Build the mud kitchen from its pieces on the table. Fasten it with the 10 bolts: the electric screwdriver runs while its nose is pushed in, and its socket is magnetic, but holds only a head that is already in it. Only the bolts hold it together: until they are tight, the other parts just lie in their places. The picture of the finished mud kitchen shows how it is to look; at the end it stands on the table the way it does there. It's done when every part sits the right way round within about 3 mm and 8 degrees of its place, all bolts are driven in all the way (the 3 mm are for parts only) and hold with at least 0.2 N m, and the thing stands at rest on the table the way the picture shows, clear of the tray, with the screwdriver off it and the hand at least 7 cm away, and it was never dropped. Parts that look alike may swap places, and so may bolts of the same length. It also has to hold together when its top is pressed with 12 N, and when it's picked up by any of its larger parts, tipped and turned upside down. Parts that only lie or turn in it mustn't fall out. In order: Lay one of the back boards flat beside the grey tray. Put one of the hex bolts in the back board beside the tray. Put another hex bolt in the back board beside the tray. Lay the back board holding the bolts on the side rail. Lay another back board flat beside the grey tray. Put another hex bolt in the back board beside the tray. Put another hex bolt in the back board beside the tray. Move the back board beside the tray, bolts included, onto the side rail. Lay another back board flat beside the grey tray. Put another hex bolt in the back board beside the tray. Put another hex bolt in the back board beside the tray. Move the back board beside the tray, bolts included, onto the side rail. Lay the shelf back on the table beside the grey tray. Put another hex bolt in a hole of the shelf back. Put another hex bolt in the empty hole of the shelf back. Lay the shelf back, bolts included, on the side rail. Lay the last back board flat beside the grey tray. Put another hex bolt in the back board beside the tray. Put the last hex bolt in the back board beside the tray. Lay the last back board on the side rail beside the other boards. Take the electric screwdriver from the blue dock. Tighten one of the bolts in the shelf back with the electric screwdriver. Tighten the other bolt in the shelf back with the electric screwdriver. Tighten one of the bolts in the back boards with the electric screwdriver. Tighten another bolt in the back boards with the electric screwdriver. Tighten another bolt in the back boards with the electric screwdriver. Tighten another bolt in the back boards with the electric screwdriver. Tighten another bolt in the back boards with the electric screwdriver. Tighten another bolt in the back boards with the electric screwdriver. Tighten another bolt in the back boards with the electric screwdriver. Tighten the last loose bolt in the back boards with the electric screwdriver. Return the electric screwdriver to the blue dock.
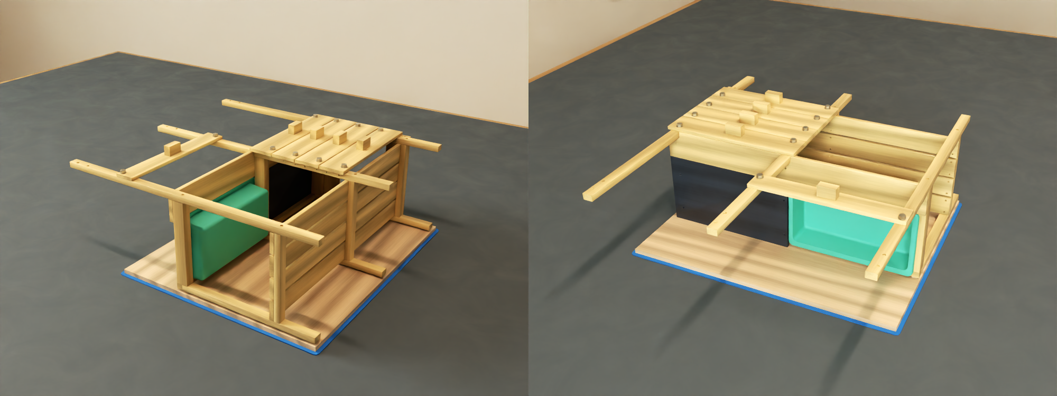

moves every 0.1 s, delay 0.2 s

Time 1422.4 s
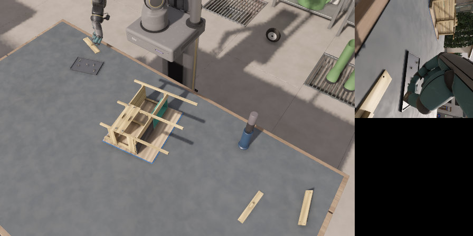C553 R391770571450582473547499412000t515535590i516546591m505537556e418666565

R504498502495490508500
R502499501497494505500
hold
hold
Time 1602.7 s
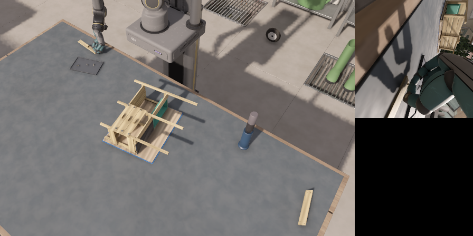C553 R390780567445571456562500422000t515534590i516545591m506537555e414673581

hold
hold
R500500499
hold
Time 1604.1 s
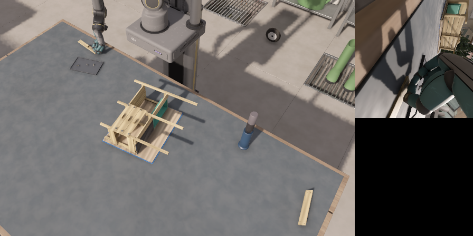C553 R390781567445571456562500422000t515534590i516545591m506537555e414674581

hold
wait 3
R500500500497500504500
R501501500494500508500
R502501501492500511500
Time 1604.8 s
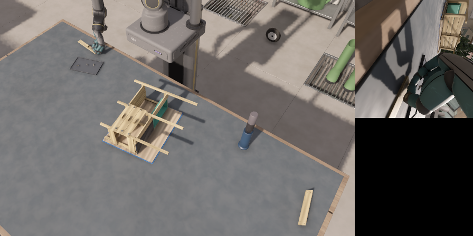C553 R390781566445571456562500422000t515534590i516545591m506537555e414674581

R502501501491500511500
R501501500491500511500
R501501501491500512500
R501501501491500512500
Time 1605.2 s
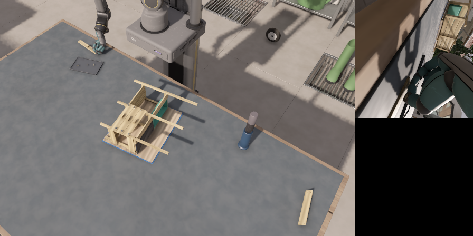C553 R390781566437558449562500422000t515534590i516545591m506537555e413677586

R501501500492500511500
R500500500494500508500
hold
hold
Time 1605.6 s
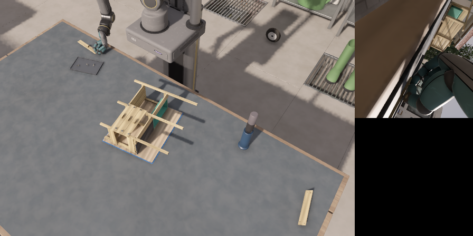C553 R390781567429543443562500422000t514534590i516545591m506537555e412683592

R500500499
hold
hold
Rt500501500i500499500
Rt500499500i500501500
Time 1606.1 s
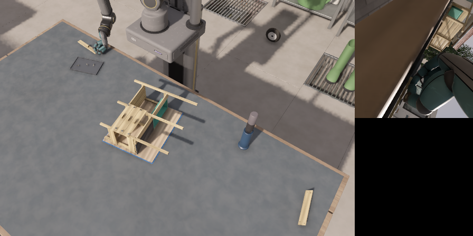C553 R390780567428540443562500422000t515534590i516545590m506537555e412684593

hold
Rt500498500i500502500
Rt500498500i500502500
hold
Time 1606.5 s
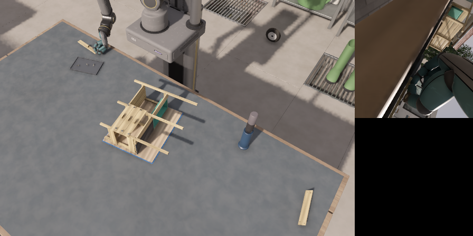C553 R390780567428540443562500422000t515533590i516546591m506537555e412684593

hold
hold
hold
Rt500499500i499501500
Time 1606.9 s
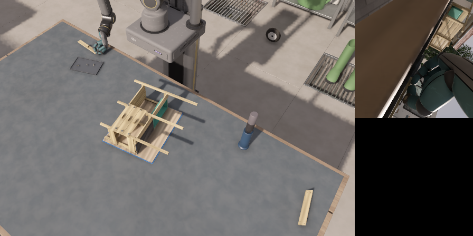C553 R390780567428540443562500422000t514531590i516547591m506537555e412684593

Rt500496500i499504500m500500502
Rt500495501i499505501m500499505
Rm500500505
Rm500500504
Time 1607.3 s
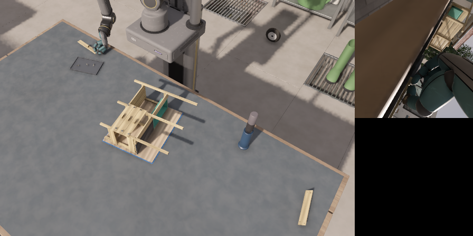C553 R390780567428540443562500422000t514531590i515548591m506537555e412684593

Rm500500503
Rt501499500
R501498501499500501500
R502496502498500502500t501499500
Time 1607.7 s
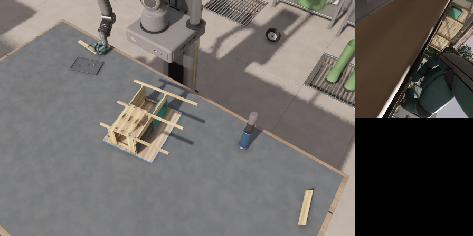C553 R390780567428540443562500422005t514527591i515553592m506536561e412684593

R503494503497500504500
R502494503498500504500
R501491502501500499500
R499488500505500493500
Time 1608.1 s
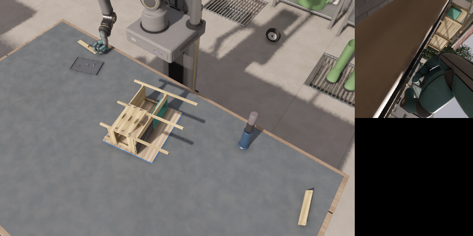C553 R391780567428538442562499422006t515526591i515553592m506536562e413684594

R498486498509500488500
R498485498510500487500
R497485497511500486500
R497485497510500486500t499500500
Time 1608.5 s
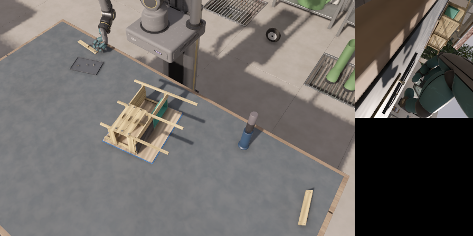C553 R391776568430544444562500422006t515526591i515553592m506536562e414678591

R496485497510500486500
R496485498510500487500
R497489498508500491500
R499495499504500495500
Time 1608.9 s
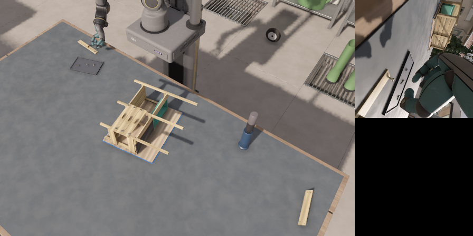C553 R390771567439563451562499422006t515525591i515553592m506536562e417668584

R500499499
hold
hold
hold
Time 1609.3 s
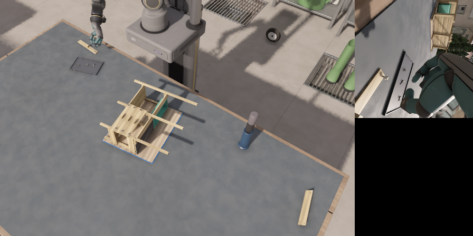C553 R390768567445571456562500422006t514525591i515553592m506536562e420664580

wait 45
R500495500t500501500
R501488500
R502482499t500501499i500498499
R502479499t501504498i501496498m500500499
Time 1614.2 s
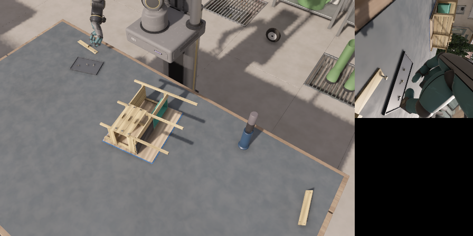C553 R390768567445571456562500422006t514526591i515553592m506536562e420663580

R501483498t501506497i501494497m500500497
R500490499t501506498i501495498
Rt500498502i500503502m499500501
Ri499504503
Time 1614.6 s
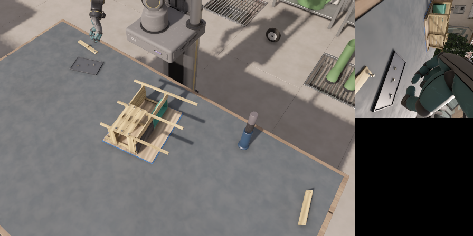C553 R391761567445571456562500422001t515529589i516549590m506536561e424658579

Ri499504502m500500502
R500500499m500500501
R499500499t500499500
R497502500502502498500
R492506501504506496500
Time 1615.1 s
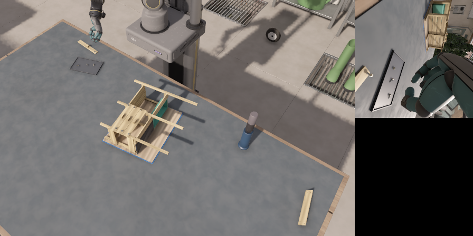C553 R391761567445571456562500422004t515528591i515551592m505536562e424658579

R486510501506512493500
R480513502508517491500
R475516503510523488500
R471518504511529486500
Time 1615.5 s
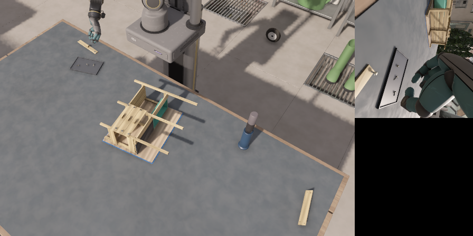C553 R388763567445575462557500418004t515527591i515552592m505536562e424658577

R467518504511536485500
R465517503510542485500
R465515502509549485500
R465513501507555486500e500504475
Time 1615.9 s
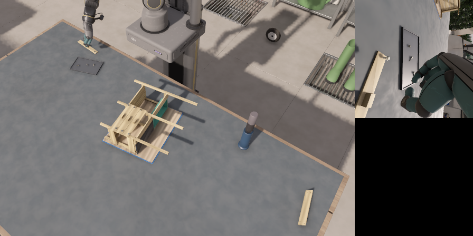C553 R378770569451587491526505404004t515527591i515552592m505536562e423659573

R467510498503560487500e501505472
R471507495500565490500e502506470
R476504491497569493500e504506470
R482502487495572496500e505506469
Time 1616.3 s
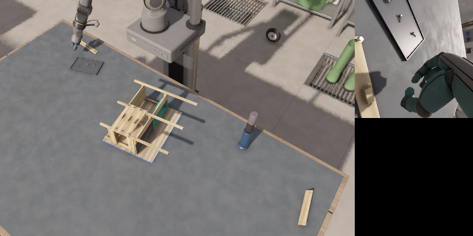C553 R367775571471593522472514405004t515527591i515552592m505536562e422661564

R489501483493574500500
R496500480491575503500
R504500477491574506500e511508466
R511499475491572508500
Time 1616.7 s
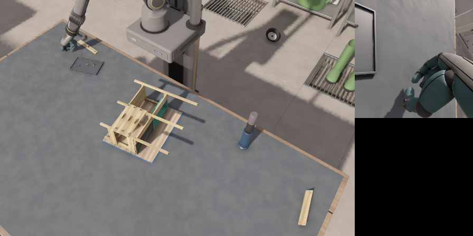C553 R361777568505596529410517459004t515527591i515552592m505536562e424663554

R518498474493569509500
R525499473495566509500e514507473
R531499472497562509500
R534499473499557509500
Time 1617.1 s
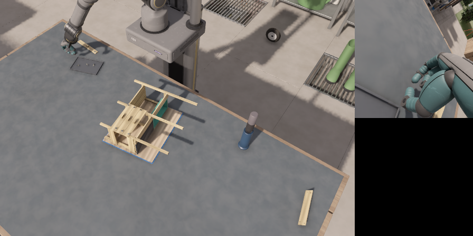C553 R365777558514599503417510556004t515527591i515552592m505536562e429666542

R536497475501551508500
R536497477502545507500e512505484
R534497479504538505500
R531497482504532504500
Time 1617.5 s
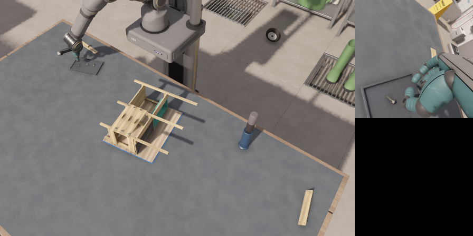C553 R376777547500600493476507597004t515527591i515552592m505536562e434669534

R526497485504525503500
R520497489503518502500
R513498493502511500500
R506499497
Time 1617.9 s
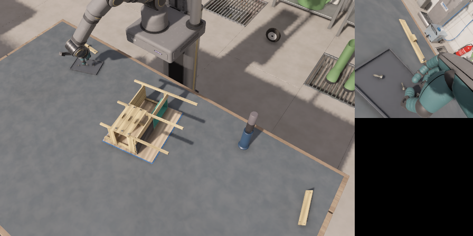C553 R387776541492600499515503599004t515527591i515552592m505536562e438670530

R502500499501502500500
hold
R500500500500500500500
hold
